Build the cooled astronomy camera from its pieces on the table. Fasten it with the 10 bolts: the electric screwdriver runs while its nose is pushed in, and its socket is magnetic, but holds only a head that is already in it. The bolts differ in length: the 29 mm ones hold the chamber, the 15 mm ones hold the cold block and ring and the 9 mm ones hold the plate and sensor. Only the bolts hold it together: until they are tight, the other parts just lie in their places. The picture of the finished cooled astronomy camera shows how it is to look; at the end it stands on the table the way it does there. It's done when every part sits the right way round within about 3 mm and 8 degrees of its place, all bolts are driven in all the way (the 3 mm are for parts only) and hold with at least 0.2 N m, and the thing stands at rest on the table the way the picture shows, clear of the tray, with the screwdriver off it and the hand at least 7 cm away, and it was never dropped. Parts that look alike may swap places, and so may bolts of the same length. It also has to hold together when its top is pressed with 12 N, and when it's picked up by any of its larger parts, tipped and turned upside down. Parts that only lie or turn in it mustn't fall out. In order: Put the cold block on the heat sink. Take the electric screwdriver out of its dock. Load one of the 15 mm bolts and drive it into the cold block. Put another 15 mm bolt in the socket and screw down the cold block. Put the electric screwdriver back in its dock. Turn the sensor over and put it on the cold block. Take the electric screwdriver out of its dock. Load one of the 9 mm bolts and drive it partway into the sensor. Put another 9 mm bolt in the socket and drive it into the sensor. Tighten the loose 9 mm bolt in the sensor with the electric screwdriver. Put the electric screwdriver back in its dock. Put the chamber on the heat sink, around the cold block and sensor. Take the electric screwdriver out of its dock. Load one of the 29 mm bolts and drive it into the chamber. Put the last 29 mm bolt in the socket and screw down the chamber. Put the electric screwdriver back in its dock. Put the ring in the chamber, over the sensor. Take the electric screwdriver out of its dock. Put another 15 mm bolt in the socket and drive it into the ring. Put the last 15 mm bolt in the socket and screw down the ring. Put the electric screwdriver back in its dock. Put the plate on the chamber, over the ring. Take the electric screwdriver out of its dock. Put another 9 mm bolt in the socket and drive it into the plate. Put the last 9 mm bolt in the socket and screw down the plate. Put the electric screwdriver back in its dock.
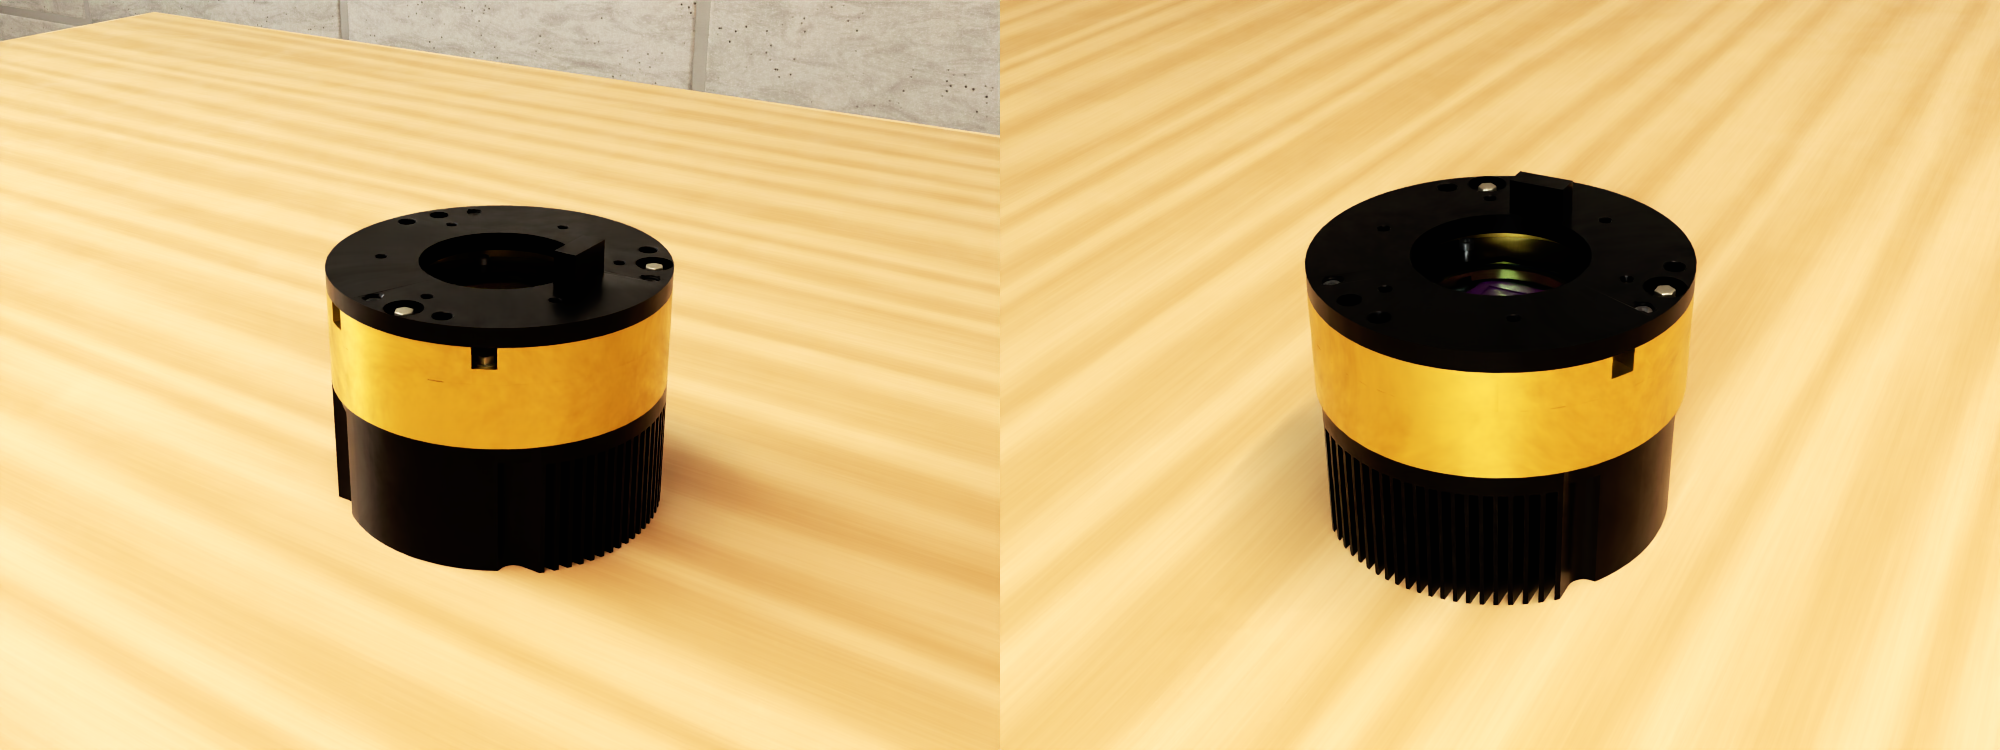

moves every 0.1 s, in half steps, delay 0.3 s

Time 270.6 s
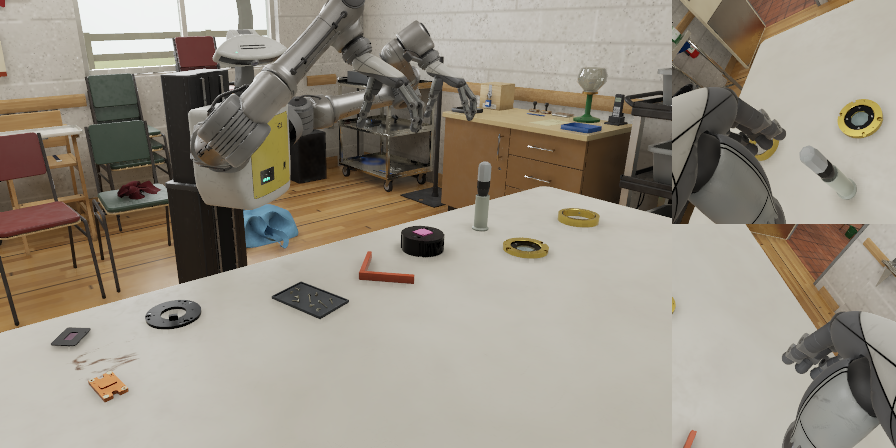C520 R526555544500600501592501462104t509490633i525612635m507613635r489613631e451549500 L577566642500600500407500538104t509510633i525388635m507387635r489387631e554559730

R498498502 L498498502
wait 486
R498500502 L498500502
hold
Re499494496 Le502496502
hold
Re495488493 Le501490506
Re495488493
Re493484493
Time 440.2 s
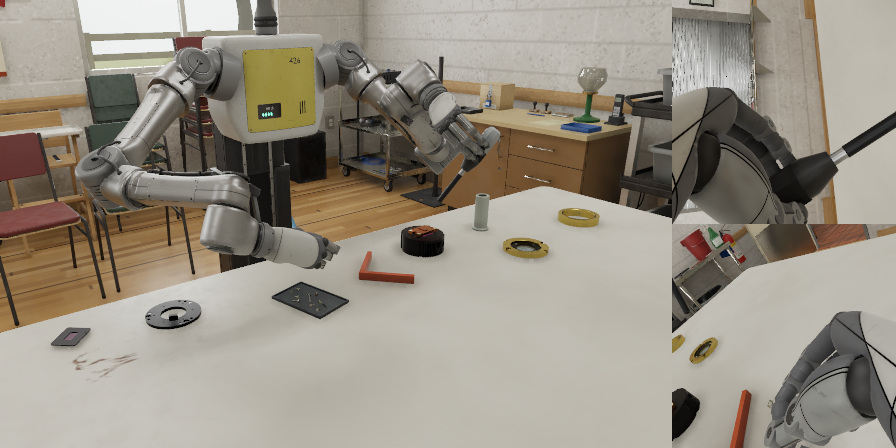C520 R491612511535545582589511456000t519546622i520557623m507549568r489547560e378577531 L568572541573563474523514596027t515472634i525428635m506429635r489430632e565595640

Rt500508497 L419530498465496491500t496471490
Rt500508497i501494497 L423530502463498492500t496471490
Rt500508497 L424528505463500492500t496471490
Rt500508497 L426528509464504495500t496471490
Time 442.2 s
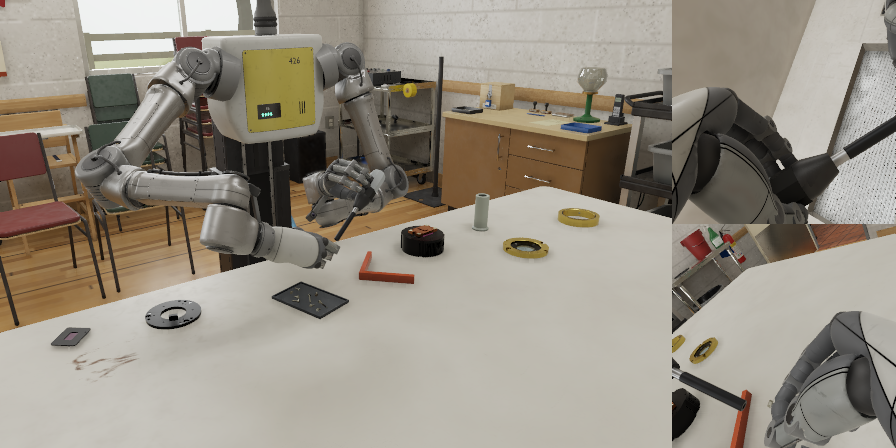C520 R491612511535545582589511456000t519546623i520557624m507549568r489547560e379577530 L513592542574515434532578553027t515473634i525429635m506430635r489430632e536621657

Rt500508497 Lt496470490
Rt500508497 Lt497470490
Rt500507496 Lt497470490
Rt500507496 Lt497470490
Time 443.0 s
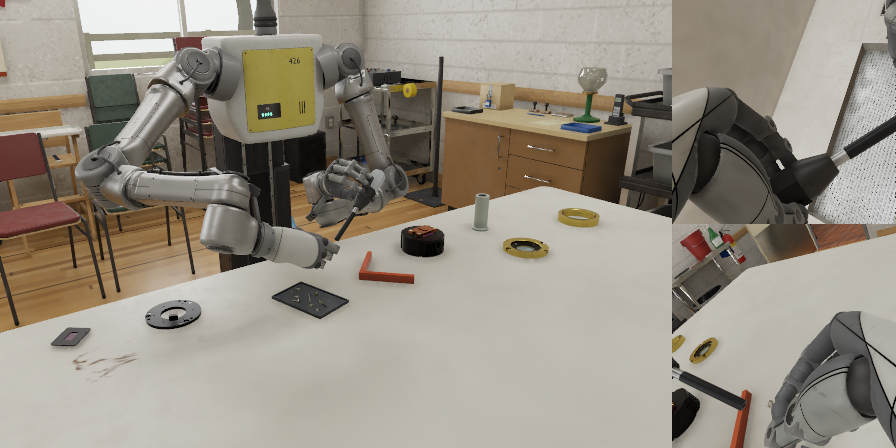C520 R491612511535545582589511456000t519545622i520556623m507549568r489547560e379577530 L514592542574515434532578553027t515473634i525429635m506430635r489430632e536621657

Rt500507496 Lt497470490
Rt500507496 Lt497470490
Rt500507496 Lt497470490
Rt500508497 L498494502501502496500t497470490
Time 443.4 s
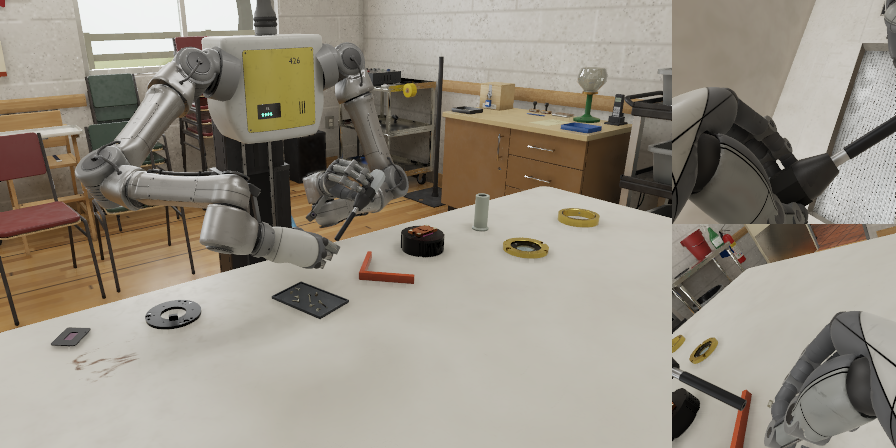C520 R491612511535545582589511456000t519546623i520557624m507549568r489547560e379577530 L514592542574515434532578553027t515473634i525429635m506430635r489430632e536621657

Rt500508497 L494488499499504492500t497470490
Rt500508497 L489482494497506483500t497470490
Rt500507496 L481478489496510475500t497470490
Rt500507496 L478474486497512469500t497470490
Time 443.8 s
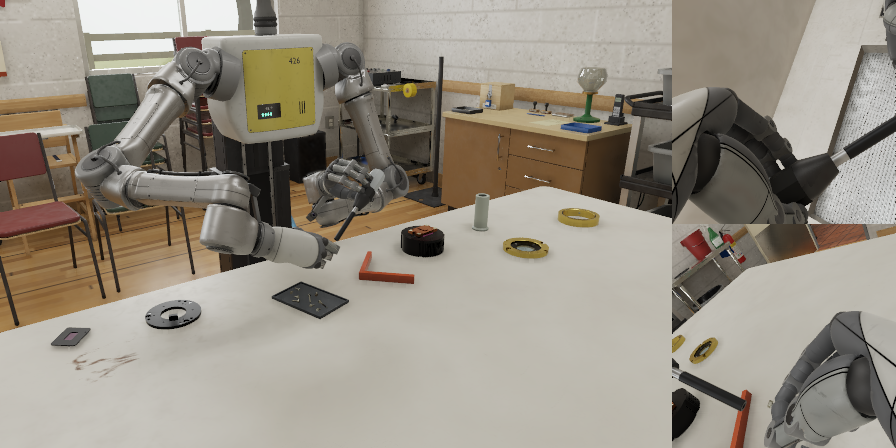C520 R491612511535545582589511456000t519546623i520557624m507549568r489547560e379577530 L513591542574513433535577553027t515473634i525429635m506430635r489430632e537620657

Rt500507496 L478472486497512467500t497470490
Rt500508497 L478478486498510471500t497470490
Rt500508497 L482484485497508477500t497470490
Rt500508497 L486492488498506486500t497470490
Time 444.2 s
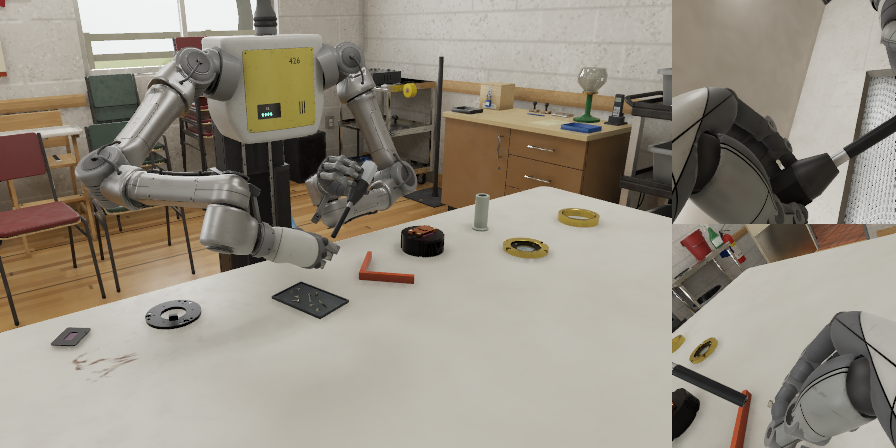C520 R491612511535545582589511456000t519545622i520556623m507549568r489547560e379577530 L508586538569496428554569548027t515473634i525429635m506430635r489430632e544616652

Rt500507496 L491500491499504492500t497470490
Rt500507496 L495502495t497470490
Rt500507496 L498502500t497470490
Rt500508496 L498500502t497470490
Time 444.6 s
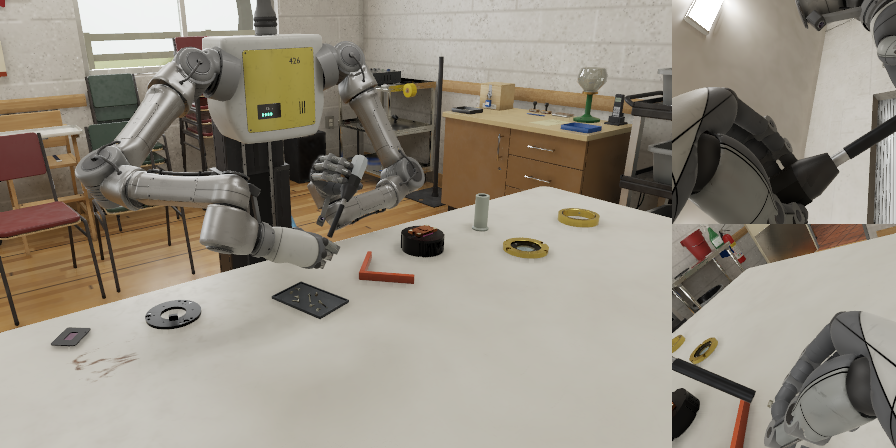C520 R491612511535545582589511456000t519546623i520557624m507549568r489547560e379577530 L505584535565487425564563545027t515473634i525429635m506430635r489430632e546613649

Rt500508497 Lt497470490
Rt500508497 Lt497470490
Rt499508497 Lt497470490
Rt499507496 Lt497470490
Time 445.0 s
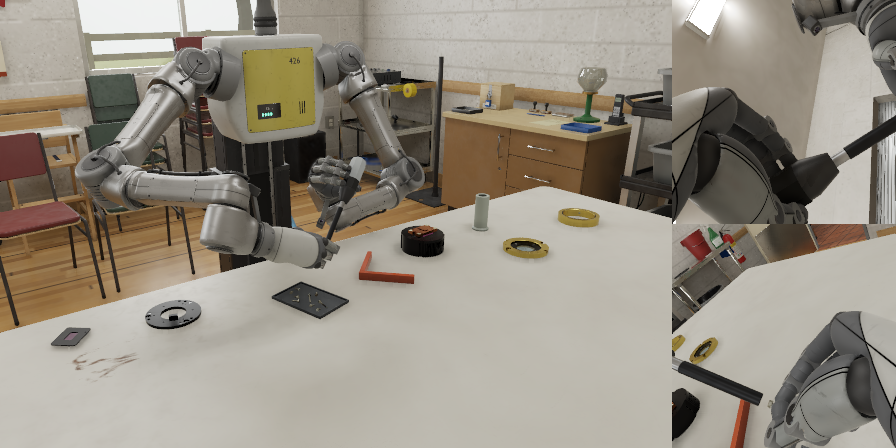C520 R491612511535545582589511456000t519546622i520556623m507549568r489547560e379577530 L504585534565487425564562544027t515473634i525429635m506430635r489430632e546613648

Rt499507496 Lt497470490
Rt499507496 Lt497470490
Rt499508497 Lt497470490
Rt499508497 Lt497470490
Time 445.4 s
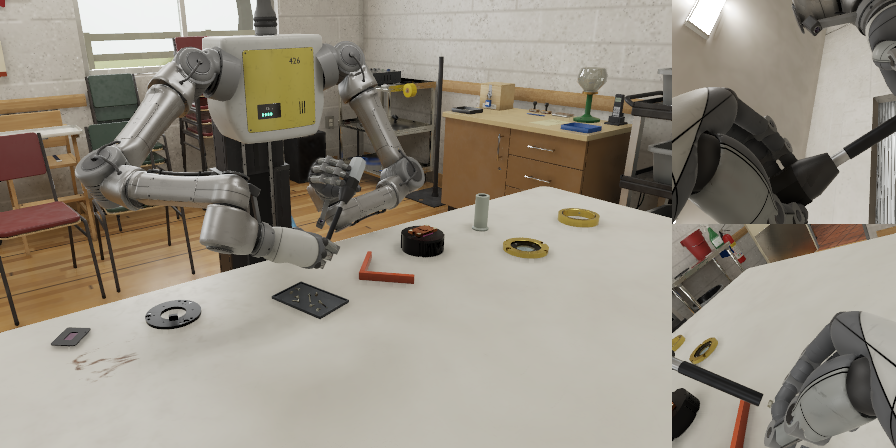C520 R491612511535545582589511456000t519546622i520557624m507549568r489547560e379577530 L504585534565487425564562544027t515473634i525429635m506430635r489430632e546613648

Rt499508497 Lt497470490
Rt499507496 Lt497470490
Rt499507496 Lt497470490
Rt499507496 Lt497470490
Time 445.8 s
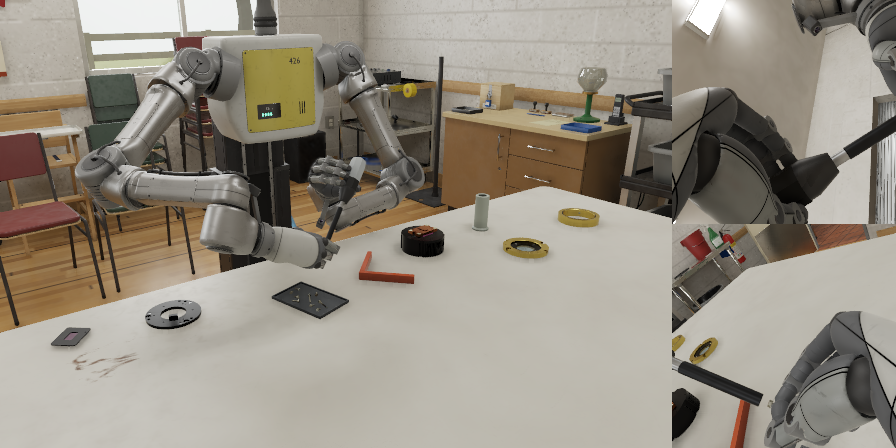C520 R491612511535545582589511456000t519546623i520557624m507549568r489547560e379577530 L504585534565487425564562544027t515473634i525429635m506430635r489430632e546613648

Rt499508496 L502498502t497470490
Rt499508497 L500500500t497470490
Rt499508497 L500502500t497470490
Rt499508496 L498502500t497470490
Rt499508496 Lt497470490
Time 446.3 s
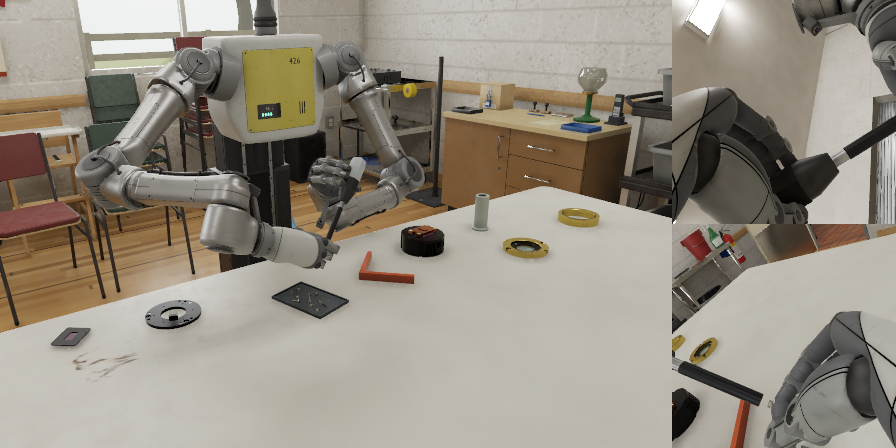C520 R491612511535545582589511456000t519545622i520556623m507549568r489547560e379577530 L504585534565487425564562544027t515473634i525429635m506430635r489430632e546613648

Rt499507496 L500500502t497470490
Rt499508496 L500500502t497470490
Rt499508496 L500500500t497470490
Rt499508496 Lt497470490
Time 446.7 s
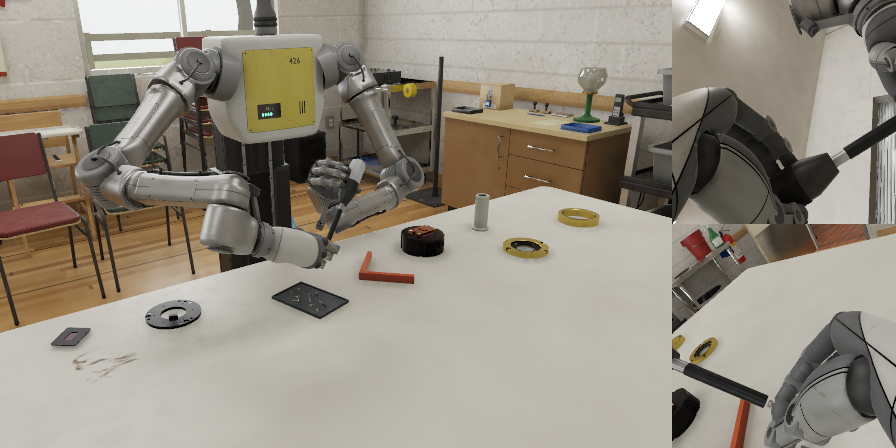C520 R491612511535545582589511456000t519546622i520557624m507549568r489547560e379577530 L504586534565487425564562544027t515473634i525429635m506430635r489430632e546613648

Rt499508496 L498498502t497470490
Rt499508496 Lt497470490
Rt499508496 Lt497470490
Rt499508496 Lt497470490
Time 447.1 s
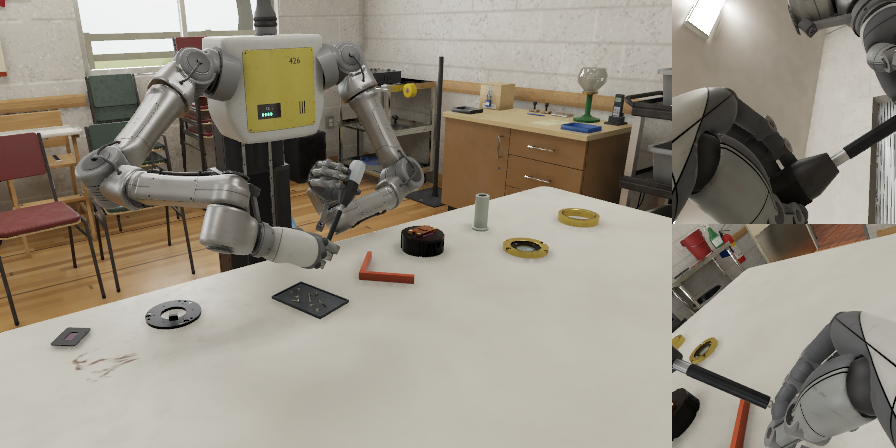C520 R491612511535545582589511456000t519546622i520557623m507549568r489547560e379577530 L504586533565487425564562544027t515473634i525429635m506430635r489430632e546613647

Rt499508496 Lt497470490
Rt499508496 Lt497470490r501505499
Rt499508496 Lt497470490
Rt499508496 Lt497470490
Rt499508496 Lt497470490
Rt499508496 Lt497470490
Rt499508496 Lt497470490
Rt499508496 Lt497470490
Rt499508496 Lt497470490
Rt499508496 Lt497470490
Rt499508496 Lt497470490
Rt499508496 Lt498470490
Rt499508496 L499496504t498470490
Rt499508496 L499494504t498470490
Rt499508496 L500494502t498470490
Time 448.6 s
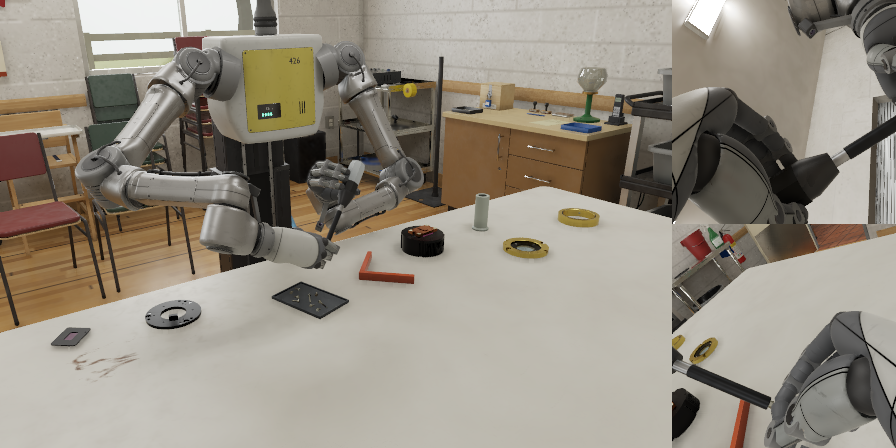C520 R491612511535545582589511456000t519546622i520556623m507549568r489547560e379577530 L504586533565487425564562544027t515473634i525429635m506430635r490430632e545613647

Rt499508496 Lt498470490
Rt499508496 L500496502t498470490
Rt499508496 Lt498470490
Rt499508496 L501498504t498470490
Rt499508496 L501500504t498470490
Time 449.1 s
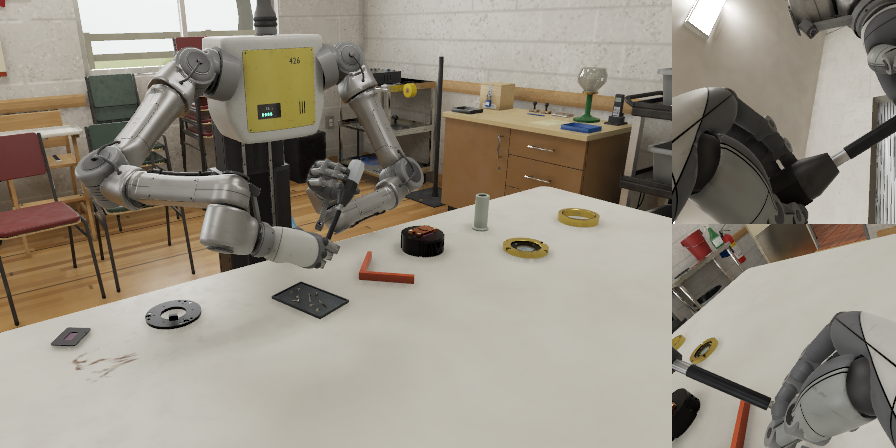C520 R491612511535545582589511456000t519546622i520556623m507549568r489547560e379577530 L503586533565487425564562544027t515473634i525429635m506430635r490430632e545613647

Rt499508496 Lt498470490
Rt499508496 Lt498470490
Rt499508496 Lt498470490m500508497
Rt499508496 Lt498470490
Rt499508496 Lt498470490
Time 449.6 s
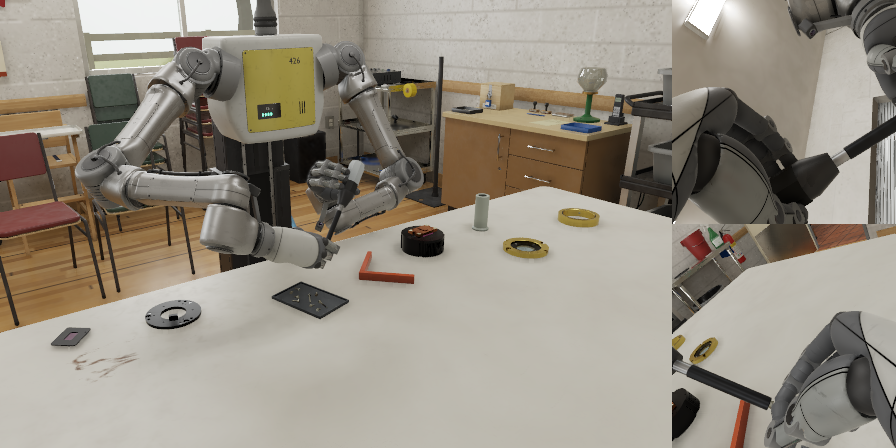C520 R491612511535545582589511456000t519546622i520556623m507549568r489547560e379577530 L503586533565487425564562544027t515473634i525429635m507430635r489431632e545613647

Rt499508496 Lt498470490r499506498
Rt499508496 Lt498470490
Rt499508496 Lt498470490
Rt499508496 Lt498470490
Rt499508496 Lt498470490
Rt499508496 Lt498470490
Rt499508496 Lt498470490
Rt499508496i501495498 L500498502t498470490
Rt499508496 Lt498470490
Rt499508496 L500498502t498470490
Rt499508496 L500498502t498470490
Rt499508496 Lt498470490
Rt499508496 Lt499470490
Rt499508496 Lt499470490
Rt499508496 Lt499470490
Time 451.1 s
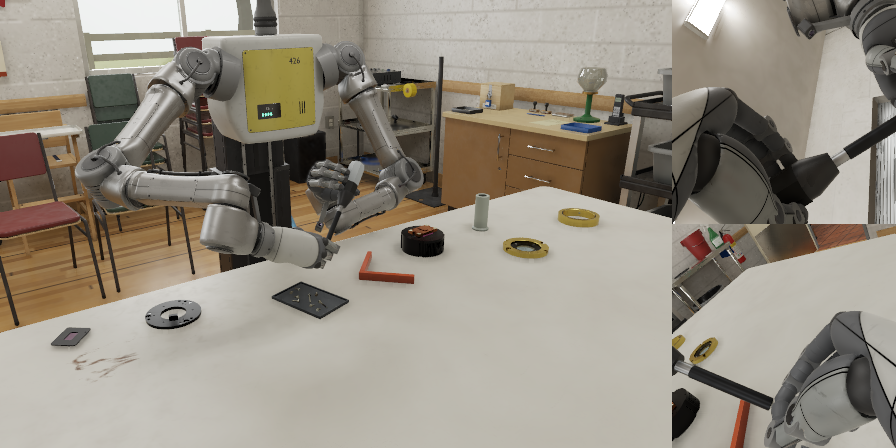C520 R491612511535545582589511456000t519546622i520556623m507549568r489547560e379577530 L503586533565487425564562544027t515473634i525429635m507430635r489431632e545613647

Rt499508496 Lt499470490
Rt499508496 Lt499470490
Rt499508496 Lt499470490
Rt499508496 Lt499470490
Rt499508496 Lt499470490
Rt499508496 Lt499470490
Rt499508496 Lt499470490
Rt499508496 Lt499470490
Rt499508496 Lt499470490
Rt499507496i500496498 Lt499470490
Rt499506497i500497499 Lt499470490
Rt499505497i500498499r500500501 Lt499470490
Rt499505498m500500501r500499501 Lt499470490r501505498
Rt499504498m500500502r500499502 Lt499470490
Rt499504498m500499503r500499502 Lt499470490
Rt499503498i500498500r500499502 Lt499470490
Rt499503498i500499500m500499502r500499502 Lt499470490r500504499
Rt499503498m500500502 Lt499470490
Rt499503499 Lt499470490i498515495
Ri501497499r500500501 L501496504t499470490
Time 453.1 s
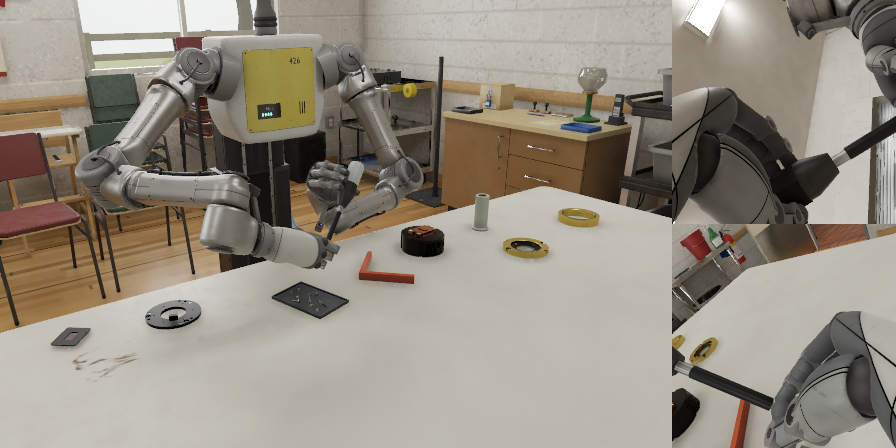C520 R491612511535545582589511456000t519545622i520556623m507548570r489546562e379577530 L503586533565487425564562544027t515473634i525429635m507430635r490430631e545613647

Rm499500501 L503492507t499470490r500505498
Rr500500501 L505490509t500470490
L505488509t500470490
Rm500500501 L505490507t500470490
